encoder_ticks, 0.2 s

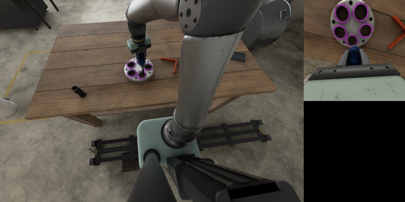R joints -11 13 8 108 -2 60 1, 469 142 181, 0 -1 -100, 34 -94 1, 33. Torso joints 403. Base. Camera -8 142 631, 40 -5 -92, -13 -99 0
1921,2198,2144,3271,2020,2726,2057,33,403,0,0,2048

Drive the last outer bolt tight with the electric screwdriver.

1921,2205,2144,3273,2019,2717,2057,23,403,0,0,2048
